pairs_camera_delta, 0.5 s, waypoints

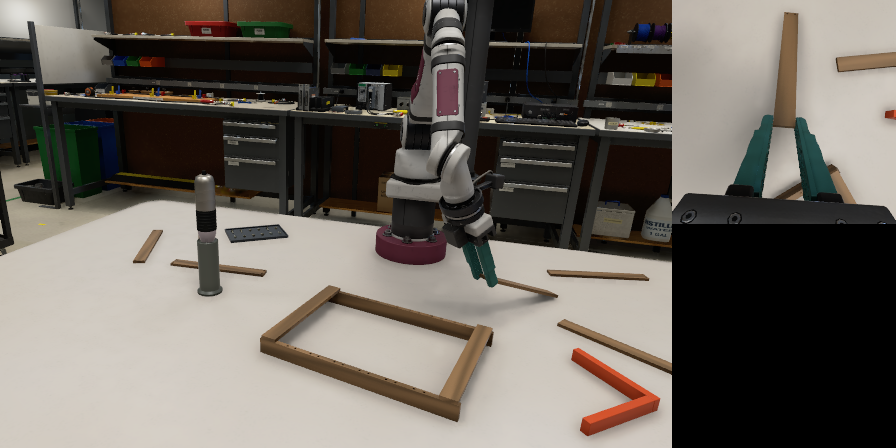R 264 92 871, 38 78 49, 47 30 -83, 24. Camera 428, 3 -95 -31

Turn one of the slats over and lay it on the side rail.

position x=-9 y=+49 z=+11 rotation rx=-12.6 ry=-7.7 rz=+21.1 grip=-3
